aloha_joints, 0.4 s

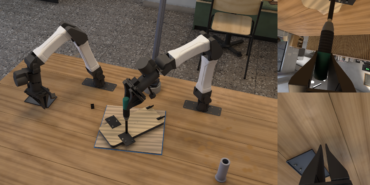R joints -34 17 101 57 88 70, 377 -455 53, 10 -2 -99, 97 -24 10, 9. L joints 43 -2 105 19 91 1, 387 -5 203, 62 -57 -54, 67 74 0, 30. Camera 1355 363 1150, -73 -24 -64, -32 95 1
[0.755, -0.029, 1.831, 0.337, 1.585, 0.011, 0.40, -0.592, 0.298, 1.759, 0.991, 1.532, 1.220, 0.12]

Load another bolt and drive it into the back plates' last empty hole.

[0.756, -0.031, 1.834, 0.333, 1.585, 0.011, 0.26, -0.750, 0.291, 1.792, 0.953, 1.722, 1.167, 0.12]
